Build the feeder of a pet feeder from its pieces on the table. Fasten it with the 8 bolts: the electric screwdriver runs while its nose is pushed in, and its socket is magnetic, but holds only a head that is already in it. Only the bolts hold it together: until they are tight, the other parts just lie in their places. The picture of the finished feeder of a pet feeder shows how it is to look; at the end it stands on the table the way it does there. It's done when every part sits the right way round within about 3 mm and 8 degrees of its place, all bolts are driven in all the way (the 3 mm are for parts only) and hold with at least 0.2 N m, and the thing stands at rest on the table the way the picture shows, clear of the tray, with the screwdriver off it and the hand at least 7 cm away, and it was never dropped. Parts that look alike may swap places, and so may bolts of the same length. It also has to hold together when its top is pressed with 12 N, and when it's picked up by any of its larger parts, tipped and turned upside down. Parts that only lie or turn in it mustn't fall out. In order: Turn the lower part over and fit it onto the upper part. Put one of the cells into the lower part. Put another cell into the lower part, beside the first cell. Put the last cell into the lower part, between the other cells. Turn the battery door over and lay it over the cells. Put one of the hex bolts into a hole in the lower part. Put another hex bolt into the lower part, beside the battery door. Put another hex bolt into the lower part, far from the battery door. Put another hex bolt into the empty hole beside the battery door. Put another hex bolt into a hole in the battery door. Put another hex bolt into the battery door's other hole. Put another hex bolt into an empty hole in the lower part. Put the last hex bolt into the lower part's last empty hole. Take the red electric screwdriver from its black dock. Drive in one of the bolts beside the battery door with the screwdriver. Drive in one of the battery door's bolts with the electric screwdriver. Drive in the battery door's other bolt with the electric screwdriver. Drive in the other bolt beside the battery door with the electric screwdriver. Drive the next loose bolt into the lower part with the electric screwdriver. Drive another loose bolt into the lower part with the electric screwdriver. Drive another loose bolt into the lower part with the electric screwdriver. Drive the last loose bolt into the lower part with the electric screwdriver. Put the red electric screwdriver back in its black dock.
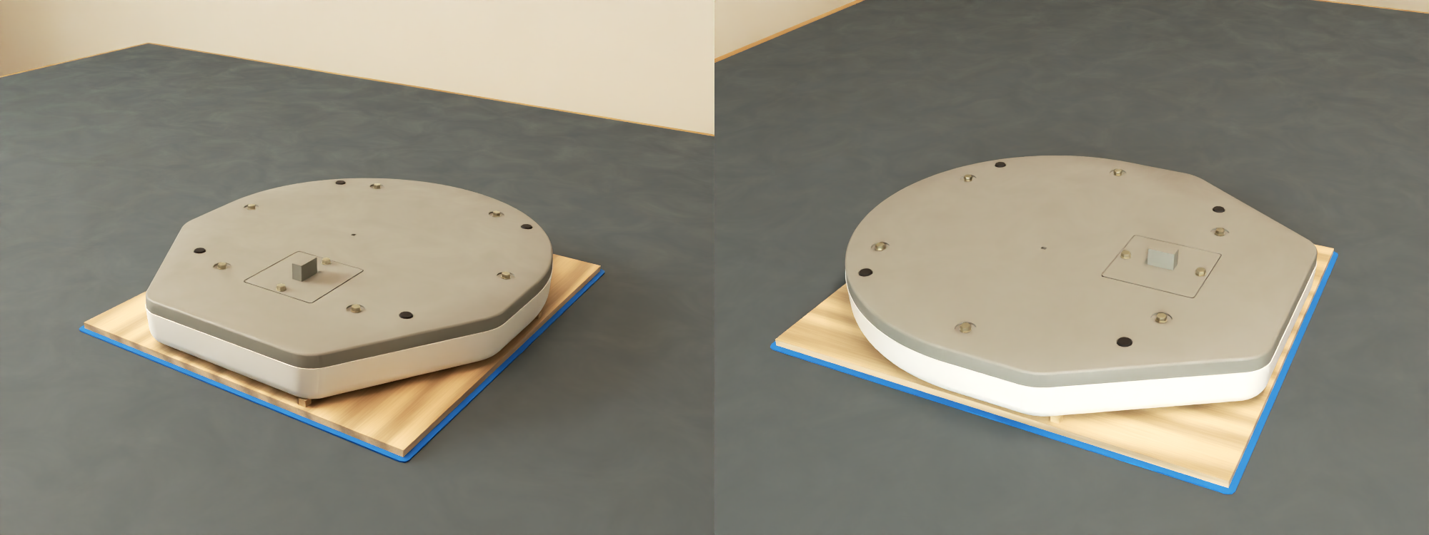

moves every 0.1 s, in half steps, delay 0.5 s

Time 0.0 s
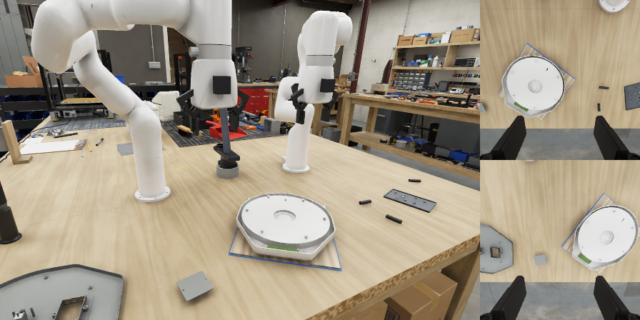C520 R487539397500600500591500542089e389487437 L557541441500600500591500542089e581476545

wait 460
R500500500500502500500
R497502496500506500500 L499500497500496504500
R494506495500512500500 L498498495502492510500
R489510490500520500500 L500496491502488517500
R486514488500528500500 L498494486502484522500
R484514487500534500500 L499496484502478526500
R482516486500538500500 L495496484503478529500
R483516484500538500500 L499494484502476530500
R483516484500536500500 L497494485502478530495
R483514484500538500500 L498494483502476530500
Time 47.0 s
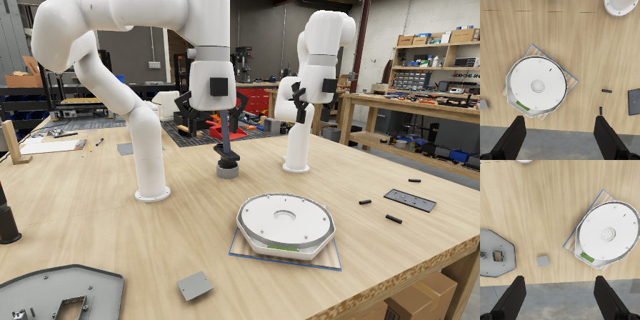C520 R486540396500600500594500534089e389487439 L557540440494600501588505547089e581476545

R483514484500538500500e494500511 L496494482503478529500
R481518485500538500500 L496494482503476529500
R480518483500536500500 L498494483502476530500
R483516484500536500500 L497494485502478530500
R483514484500538500500 L499492484500478530500
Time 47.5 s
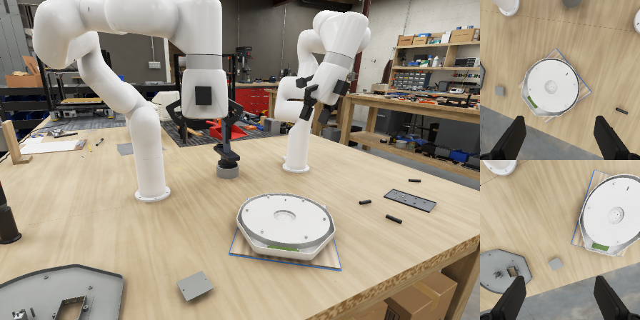C520 R481544392500600500600500502089e388486443 L556539436469595499573524563089e581476543

R482514484498538499500 L497492485501478528500
R482514484498538499500 L499492484503476529500
R483516484500536500500 L498492483502476530500
R484516483500538500483 L499492481502476530500
R483516484500536500500 L498494483503478529500
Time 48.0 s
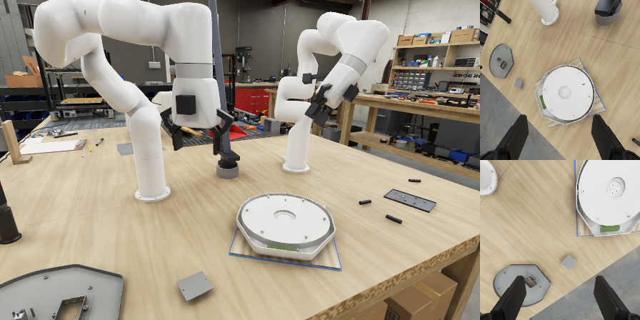C520 R477548387500600501595501468089e388485447 L555537431446584492550539577084e582476543

R482516484500536500500 L498492483503478529500
R481516485500538500500e501498507 L499494484500478530500
R481516485500538500500 L499492484500478530500
R481516485500538500500 L499494484502478526500
R482516484500538500500 L498492486502482522500
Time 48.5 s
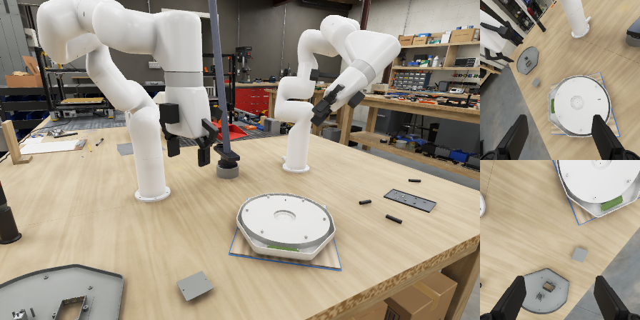C520 R472552383500600500578500438089e389483451 L555535427429568481521547586084e583476543

R484516483498538499500 L498494490501488516500
R483516484498536499500 L500498496500492509500
R483516484500536500500 L499498497500496504500
R482514484500538500500
R482514484500538500500 L500500500
